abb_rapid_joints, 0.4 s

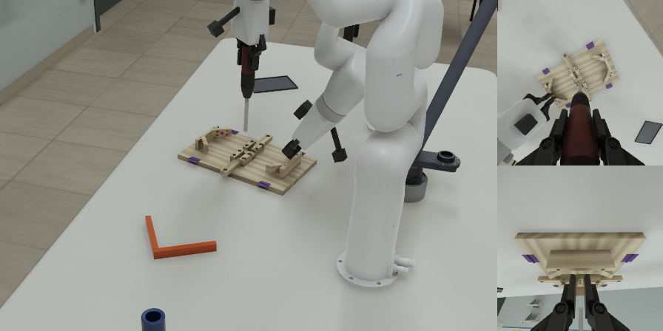R joints 35 6 36 142 -55 47 -49, 279 10 81, 53 -15 -84, 29 96 1, 11. L joints 13 5 35 103 -5 73 94, 411 -27 283, 3 2 -100, 70 -72 0, 34. Camera 65 1464 896, 19 -84 -51, -97 -24 4
T_ROB_R: MoveAbsJ [34.6,5.7,36.2,141.6,-54.5,46.9,-49.2], vmax, fine, tool0;
T_ROB_R: g_MoveTo 11.2;
T_ROB_L: MoveAbsJ [13.0,5.2,35.0,102.7,-5.2,73.1,93.7], vmax, fine, tool0;
T_ROB_L: g_MoveTo 33.8;

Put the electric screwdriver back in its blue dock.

T_ROB_R: MoveAbsJ [33.4,-0.1,36.2,142.1,-47.0,46.2,-57.4], vmax, fine, tool0;
T_ROB_L: MoveAbsJ [10.1,-3.3,32.4,105.5,-0.3,77.3,87.0], vmax, fine, tool0;
T_ROB_L: g_MoveTo 0.0;
